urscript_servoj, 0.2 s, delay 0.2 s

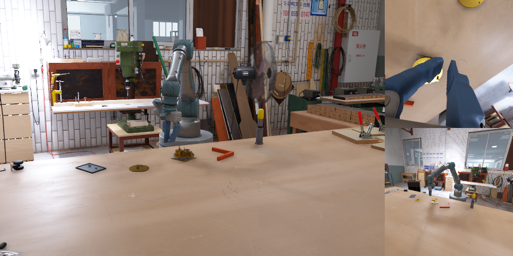R joints 32 25 100 -5 58 -150, 471 -299 98, -6 -5 -100, -86 -50 8, 14. Torso joints 5. Base. Camera 2068 -883 534, -89 40 -22, 41 91 1
servoj([0.5618, 0.4283, 1.7375, -0.0790, 1.0050, -2.6116])
rq_move(215)
set_torso([0.005])
set_base([0.000, 0.000, 0.0000])

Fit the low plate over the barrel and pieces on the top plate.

servoj([0.5876, 0.4812, 1.6544, -0.0768, 1.0543, -2.5438])
rq_move(207)
set_base([0.000, 0.000, 0.0001])
